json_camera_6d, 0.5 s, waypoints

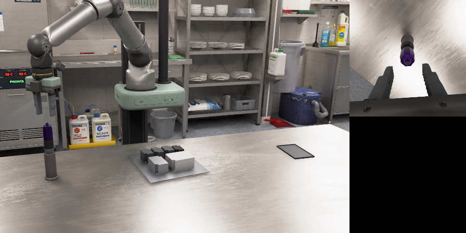R -443 -16 1231, -1 96 28, 94 11 -33, 46. Base. Camera 595, 2 -96 -29
{"arm": {"position": [-0.443, -0.016, 1.231], "rotation": [0.349, -0.262, 0.900, 0.937, 0.110, -0.332], "gripper": 0.046}, "base": [0.000, 0.000, 0.000]}

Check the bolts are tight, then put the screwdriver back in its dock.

{"done": true}
